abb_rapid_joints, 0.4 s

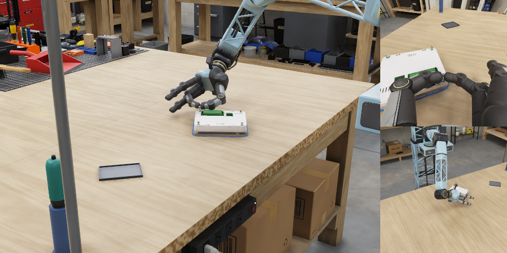R joints 11 72 -11 66 58 93 -59, 790 -6 52, -23 85 -48, 97 25 0, 1, tips 0 -14 158, 30 106 171, 0 11 160, -30 106 171. Torso joints 499. Camera -187 1253 602, 59 -72 -36, -78 -63 -1
MoveAbsJ [10.9,72.0,-11.3,66.4,57.9,92.6,-58.9], vmax, fine, tool0;
g_MoveTo 1.3;
Set_thumb [0.0,-14.1,157.7];
Set_index [30.3,105.5,170.6];
Set_middle [0.0,10.5,160.3];
Set_ring [-30.3,105.5,171.0];
Set_torso [499.3];

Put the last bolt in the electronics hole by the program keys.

MoveAbsJ [11.2,72.4,-11.3,65.8,57.7,92.8,-58.7], vmax, fine, tool0;
g_MoveTo 0.0;
Set_thumb [0.0,-11.5,156.2];
Set_index [30.3,106.5,170.2];
Set_middle [0.0,7.5,159.0];
Set_ring [-30.3,105.6,170.9];
